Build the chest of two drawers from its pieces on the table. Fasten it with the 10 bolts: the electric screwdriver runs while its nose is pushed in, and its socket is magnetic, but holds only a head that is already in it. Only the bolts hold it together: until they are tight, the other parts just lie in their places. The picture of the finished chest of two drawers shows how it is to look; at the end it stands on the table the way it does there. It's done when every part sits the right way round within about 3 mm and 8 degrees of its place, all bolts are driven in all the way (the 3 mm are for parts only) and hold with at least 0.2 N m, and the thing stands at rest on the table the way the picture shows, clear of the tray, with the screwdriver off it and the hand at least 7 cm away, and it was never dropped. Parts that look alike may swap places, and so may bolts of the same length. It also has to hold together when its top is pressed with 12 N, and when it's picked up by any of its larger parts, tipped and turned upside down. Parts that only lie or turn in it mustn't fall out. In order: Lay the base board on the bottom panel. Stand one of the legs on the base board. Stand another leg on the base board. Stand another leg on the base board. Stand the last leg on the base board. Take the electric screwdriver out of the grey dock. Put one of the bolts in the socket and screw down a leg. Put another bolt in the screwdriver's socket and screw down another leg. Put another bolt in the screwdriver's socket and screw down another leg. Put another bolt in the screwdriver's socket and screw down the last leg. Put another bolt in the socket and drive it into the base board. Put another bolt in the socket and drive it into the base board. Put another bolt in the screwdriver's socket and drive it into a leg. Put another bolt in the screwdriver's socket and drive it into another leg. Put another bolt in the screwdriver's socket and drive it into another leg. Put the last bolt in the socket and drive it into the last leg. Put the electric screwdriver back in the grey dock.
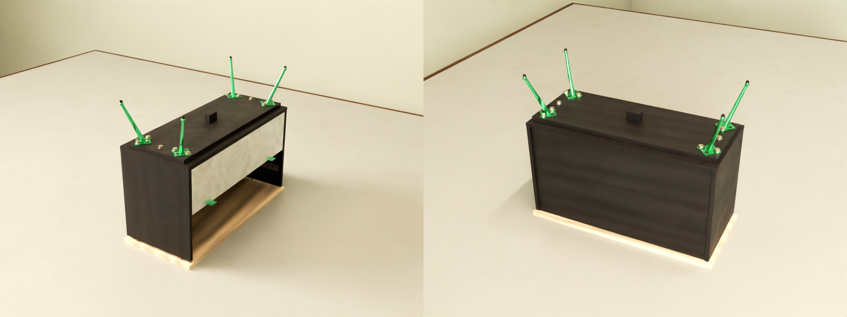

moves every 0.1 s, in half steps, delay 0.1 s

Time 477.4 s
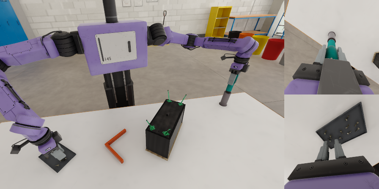C534 R404640334510599508436500577022e344545378 L634607425500600501421501438037e583557491

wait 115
R500500500500500500497
R497502499505498496500
R497506497512496487490
R494510494522494477495
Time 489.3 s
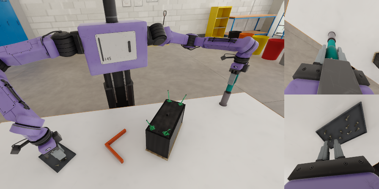C534 R403640334510599509436499577012e344545378 L634607425500600501421501438037e583557491

R491512493525494470500
R490514491525494470500
R494514494522496473500
R494516496517498481500
